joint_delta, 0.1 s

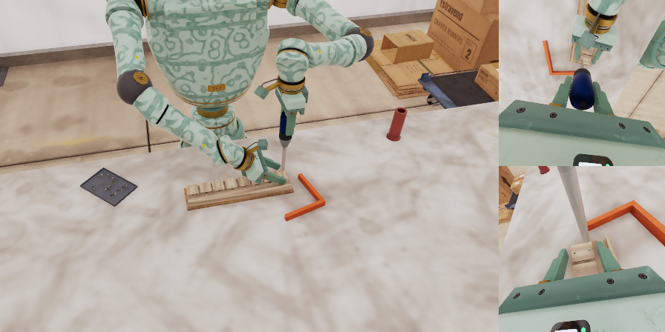R joints 79 5 -119 67 -22 20 -97, 471 132 792, -1 81 -59, 100 0 -1, 54. L joints 80 32 -67 101 127 -134 24, 485 142 985, 0 0 -100, -100 -1 0, 37. Torso joints 318. Base. Camera 1365 -165 1711, -71 16 -69, 22 98 0

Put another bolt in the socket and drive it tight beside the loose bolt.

R500500500501500499500500 L501500500501501500501490
